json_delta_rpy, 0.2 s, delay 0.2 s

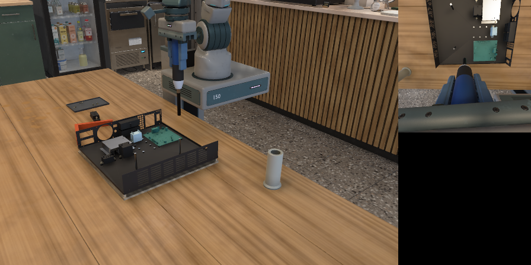R 313 -328 1041, 1 0 -100, -100 -8 -1, 32. Base. Camera 1146 -868 1304, -72 54 -43, 59 81 0

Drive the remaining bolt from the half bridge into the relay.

{"arm": {"position": {"x": -44.8, "y": -15.3, "z": -0.2}, "rotation": {"roll": 0.2, "pitch": -0.2, "yaw": -3.6}, "grip": 0.20}}
